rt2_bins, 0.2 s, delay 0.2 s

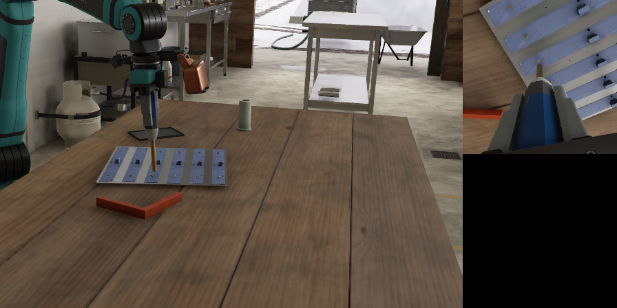R 581 -504 155, 6 1 -100, 25 97 3, 31. Base. Camera 712 -1942 502, 4 96 -29, 100 -3 3

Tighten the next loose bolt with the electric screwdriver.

0 125 129 125 128 124 128 255 128 128 128
